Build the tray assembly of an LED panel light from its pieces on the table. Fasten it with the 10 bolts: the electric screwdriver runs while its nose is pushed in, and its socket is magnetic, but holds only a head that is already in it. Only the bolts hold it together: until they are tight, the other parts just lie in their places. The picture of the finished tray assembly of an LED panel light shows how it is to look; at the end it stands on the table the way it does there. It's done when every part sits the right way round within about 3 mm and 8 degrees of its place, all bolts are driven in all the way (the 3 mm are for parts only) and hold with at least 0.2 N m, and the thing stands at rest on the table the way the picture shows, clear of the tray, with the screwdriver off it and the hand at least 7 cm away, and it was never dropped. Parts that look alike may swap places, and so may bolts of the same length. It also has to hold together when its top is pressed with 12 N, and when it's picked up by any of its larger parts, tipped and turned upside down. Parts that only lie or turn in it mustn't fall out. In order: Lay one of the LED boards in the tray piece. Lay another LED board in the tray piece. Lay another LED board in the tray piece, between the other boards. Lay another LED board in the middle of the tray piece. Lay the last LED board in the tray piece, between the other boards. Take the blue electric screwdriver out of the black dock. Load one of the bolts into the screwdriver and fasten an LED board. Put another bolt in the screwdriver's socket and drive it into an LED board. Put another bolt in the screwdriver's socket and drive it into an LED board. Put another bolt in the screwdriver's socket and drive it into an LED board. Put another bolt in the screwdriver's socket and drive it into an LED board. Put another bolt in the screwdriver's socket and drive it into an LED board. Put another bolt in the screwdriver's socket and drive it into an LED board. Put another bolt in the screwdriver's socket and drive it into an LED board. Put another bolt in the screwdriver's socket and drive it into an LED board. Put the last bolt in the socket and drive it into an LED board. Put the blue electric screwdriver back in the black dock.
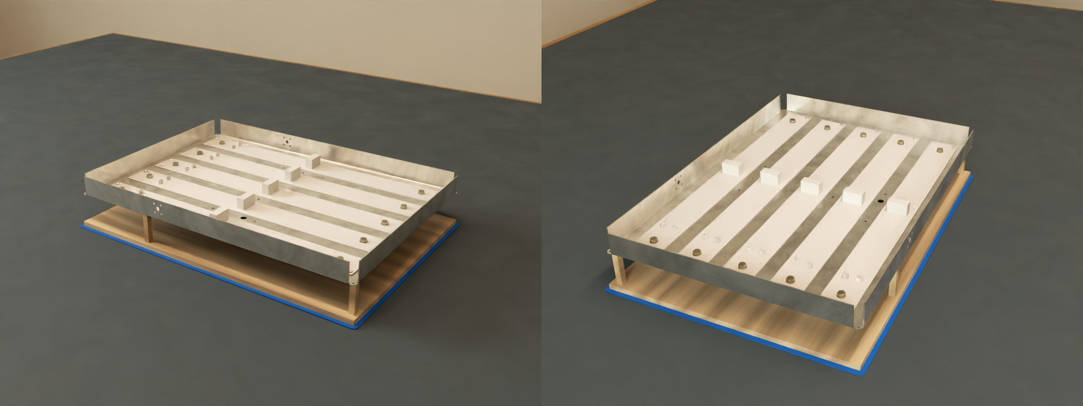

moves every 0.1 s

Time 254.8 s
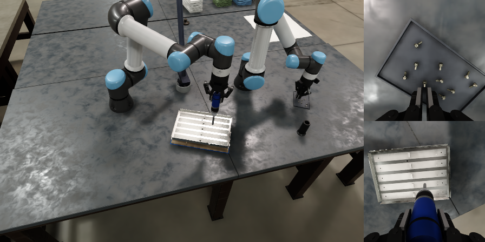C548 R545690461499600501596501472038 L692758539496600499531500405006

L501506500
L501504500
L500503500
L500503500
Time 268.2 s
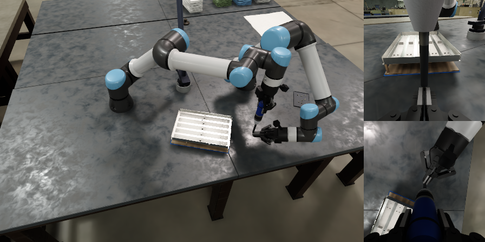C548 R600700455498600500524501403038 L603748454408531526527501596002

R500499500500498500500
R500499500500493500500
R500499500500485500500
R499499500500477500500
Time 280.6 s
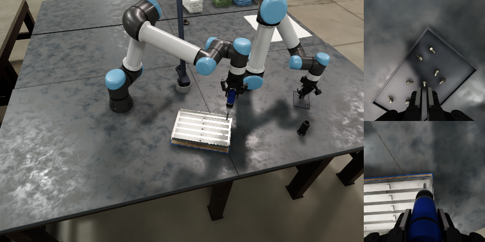C548 R569706483499600499596501472038 L696757537499600503406500465007

R499502500 L500508499
R500500500 L500505498
hold
L500501500
hold
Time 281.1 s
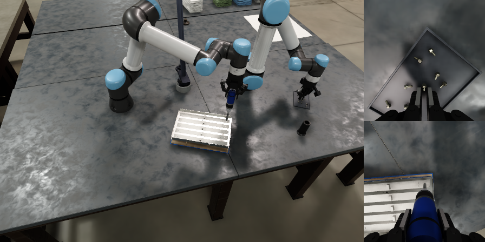C548 R569707483499600499596501472038 L696759537499600502406500465007

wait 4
R500499500
R500500501
R500500502
R499499502
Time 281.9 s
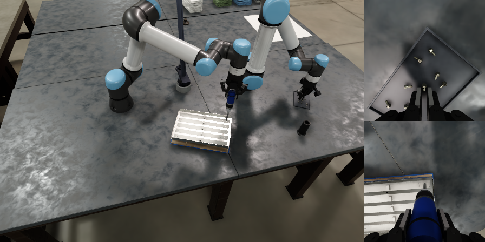C548 R569707484499600499596501472038 L696759537499600502406500465007

R498499501
R498499499
R499499498
R501499498
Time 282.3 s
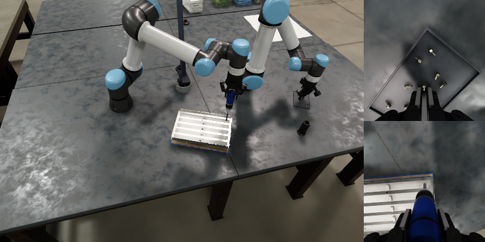C548 R568707484500600499596500472038 L696759537499600502406500465007

R502500498
R503500499
R503501501
R502501503
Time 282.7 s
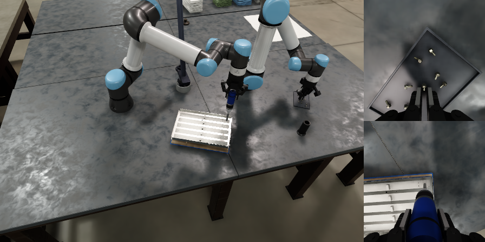C548 R569707483498600499596501472038 L696759537499600502406500465007

R500502504
R498502504
R497501502
R496501500
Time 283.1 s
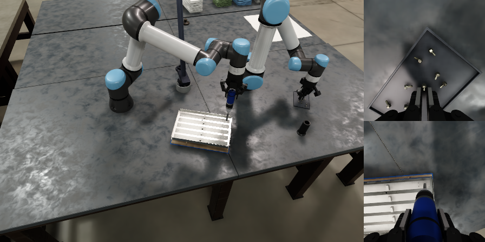C548 R569707484500600498596500472038 L696759537499600502406500465007

R497501498
R499501497
R501501497
R502501498
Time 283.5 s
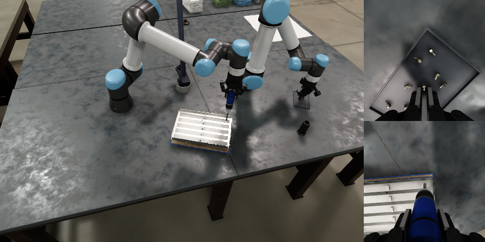C548 R569707483500600500596500472038 L696759537499600502406500465007

R501501500
R501501501
hold
hold
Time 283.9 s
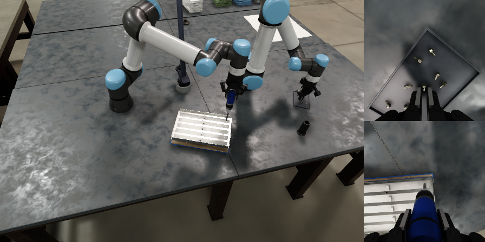C548 R569707484499600499596501472038 L696759537499600502406500465007

R500501500
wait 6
R501501499
hold
R501502499
